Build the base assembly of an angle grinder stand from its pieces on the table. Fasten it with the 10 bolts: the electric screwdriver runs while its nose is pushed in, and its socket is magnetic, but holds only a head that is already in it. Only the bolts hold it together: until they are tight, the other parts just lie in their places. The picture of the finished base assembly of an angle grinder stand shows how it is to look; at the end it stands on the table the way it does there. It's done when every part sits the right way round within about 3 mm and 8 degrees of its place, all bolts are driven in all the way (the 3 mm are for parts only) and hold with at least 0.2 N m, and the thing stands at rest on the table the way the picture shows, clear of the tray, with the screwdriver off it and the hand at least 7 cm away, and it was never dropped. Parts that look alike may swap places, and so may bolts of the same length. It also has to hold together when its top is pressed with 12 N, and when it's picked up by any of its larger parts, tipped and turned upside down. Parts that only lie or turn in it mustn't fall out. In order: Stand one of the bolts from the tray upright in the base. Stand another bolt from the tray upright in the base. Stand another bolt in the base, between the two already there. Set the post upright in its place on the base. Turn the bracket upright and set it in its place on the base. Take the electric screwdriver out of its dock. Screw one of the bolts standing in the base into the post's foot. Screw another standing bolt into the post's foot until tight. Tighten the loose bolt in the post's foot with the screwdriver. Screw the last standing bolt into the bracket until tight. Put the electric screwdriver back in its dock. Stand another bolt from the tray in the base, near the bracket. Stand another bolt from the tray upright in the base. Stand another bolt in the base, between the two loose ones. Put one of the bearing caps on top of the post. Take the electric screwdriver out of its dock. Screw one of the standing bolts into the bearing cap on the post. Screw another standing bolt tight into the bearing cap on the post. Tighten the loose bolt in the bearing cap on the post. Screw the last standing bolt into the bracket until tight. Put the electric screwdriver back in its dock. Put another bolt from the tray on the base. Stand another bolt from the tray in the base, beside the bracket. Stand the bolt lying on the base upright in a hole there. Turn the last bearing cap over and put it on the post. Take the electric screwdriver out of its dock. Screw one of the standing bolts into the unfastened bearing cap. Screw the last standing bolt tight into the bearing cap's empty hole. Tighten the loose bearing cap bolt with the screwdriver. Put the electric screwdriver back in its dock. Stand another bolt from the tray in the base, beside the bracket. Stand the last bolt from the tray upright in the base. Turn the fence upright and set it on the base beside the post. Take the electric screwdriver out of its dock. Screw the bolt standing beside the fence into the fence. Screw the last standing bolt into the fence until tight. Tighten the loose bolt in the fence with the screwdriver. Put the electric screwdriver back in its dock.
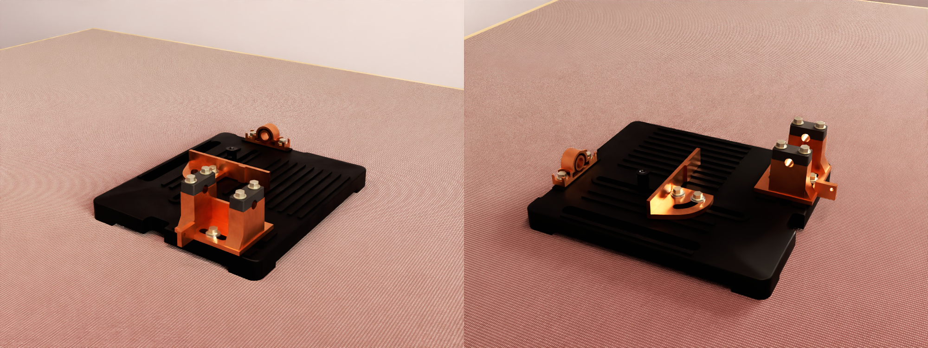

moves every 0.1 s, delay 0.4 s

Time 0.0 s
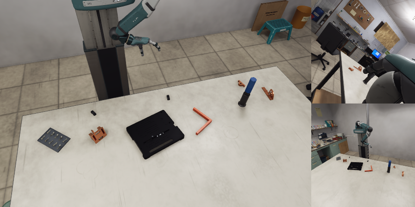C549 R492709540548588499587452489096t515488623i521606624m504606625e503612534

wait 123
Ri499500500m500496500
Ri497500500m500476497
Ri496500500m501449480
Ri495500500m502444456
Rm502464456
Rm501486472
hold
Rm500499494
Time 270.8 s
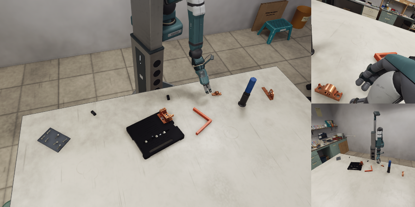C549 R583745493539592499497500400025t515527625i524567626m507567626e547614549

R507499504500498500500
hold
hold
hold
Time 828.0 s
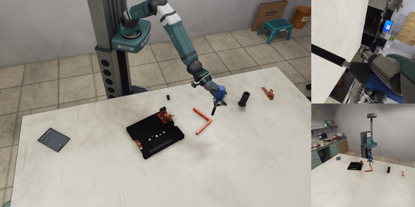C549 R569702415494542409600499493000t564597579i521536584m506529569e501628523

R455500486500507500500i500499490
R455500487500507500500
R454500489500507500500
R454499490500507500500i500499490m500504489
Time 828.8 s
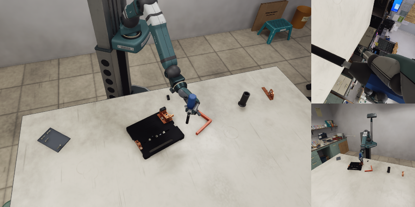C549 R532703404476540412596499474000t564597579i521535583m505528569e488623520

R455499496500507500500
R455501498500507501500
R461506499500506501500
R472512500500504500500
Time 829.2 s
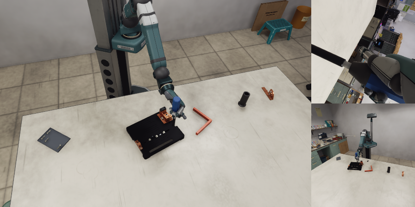C549 R514703402468540414593499464000t564597579i521535583m506528568e481621519

R483519499500503500500
R492525500
R496528500
R499528501
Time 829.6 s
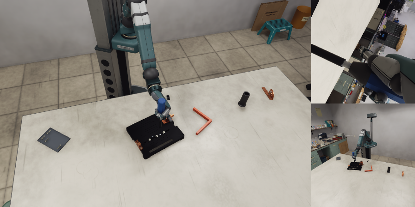C549 R497707401461539417590499457000t564597579i521535583m506528568e476620518

R499524501
R500517501
R501509501
R501503501501500499500
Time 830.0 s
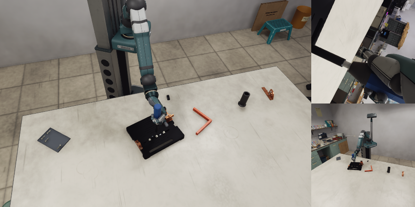C549 R496717401460539417590500456000t564597579i521535583m506528568e477627513

hold
hold
hold
hold
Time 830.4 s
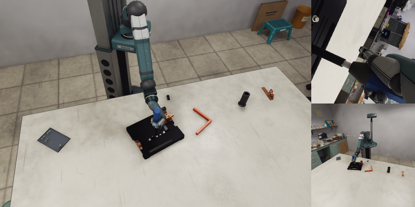C549 R496722401460539417590499456000t564597579i521535583m506528568e477630511

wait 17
R501501501
R502503501
R502504501
R501504500
R500504501
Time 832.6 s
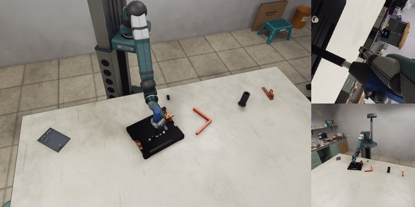C549 R496722401460539417590499456000t564597579i521535583m506528568e477630511

R500503501
R500503501
R500504500
R500506499
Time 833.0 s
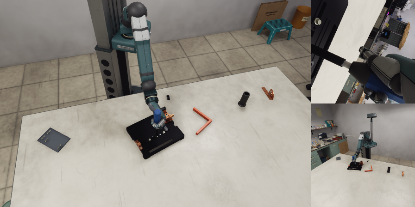C549 R496724401460539417590499456000t564597579i521535583m506528568e477631510

R499506499
Ri500499489
hold
R499501500
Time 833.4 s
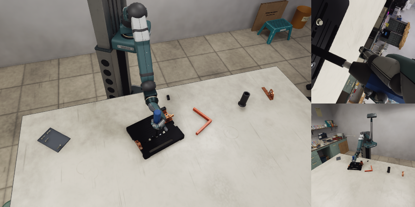C549 R496725401460540417590499456000t564597579i521535583m506528568e477632509

R500500500
R500499500
hold
hold
hold
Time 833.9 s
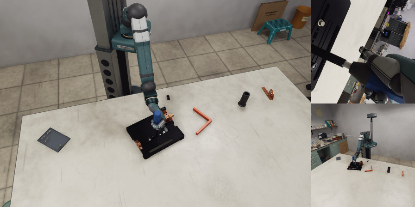C549 R496726401460540418590499456000t564597579i521535583m506528568e478632509

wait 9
R499496500
R499492500
R500485500
R501481501
R501480500
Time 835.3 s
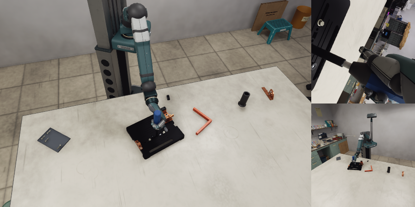C549 R496725401460540418590499456000t564597579i521535583m506528568e477632509

R501482500
R500489500
R500495500
R500499500
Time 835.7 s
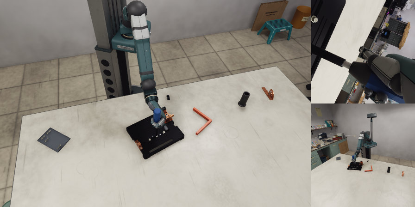C549 R496720401460540417590499456000t564597579i521535583m506528568e477628512

hold
hold
hold
hold
